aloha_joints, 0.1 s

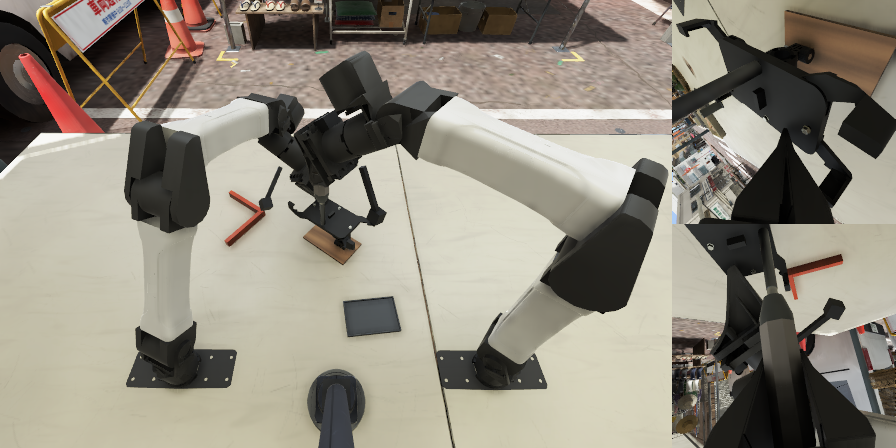R joints 49 4 85 42 89 -1, 342 32 243, 48 59 -65, -77 63 1, 30. L joints 23 32 73 61 43 -14, 402 31 116, -13 -73 -67, 63 46 -63, 0. Camera -85 0 639, 62 0 -78, 0 -100 0
[0.396, 0.567, 1.280, 1.057, 0.756, -0.248, 0.00, 0.858, 0.063, 1.479, 0.740, 1.546, -0.010, 0.40]

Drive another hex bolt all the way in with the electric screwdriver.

[0.396, 0.567, 1.280, 1.057, 0.756, -0.248, 0.00, 0.851, 0.063, 1.468, 0.748, 1.532, -0.014, 0.27]
